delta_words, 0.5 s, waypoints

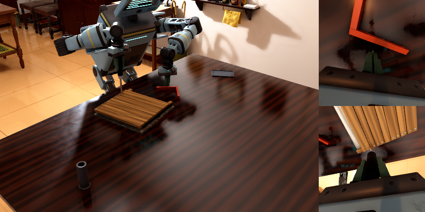R -223 712 1670, 0 100 -1, -68 -1 -74, 29. L 47 908 1842, 0 100 0, -99 0 -17, 2. Base. Camera 920, 0 50 87, 100 0 0

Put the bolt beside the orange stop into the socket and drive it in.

R down 5 tipaway 0 close 29 L left 1 down 3 near 1 tipaway 0 close 2 B500500500
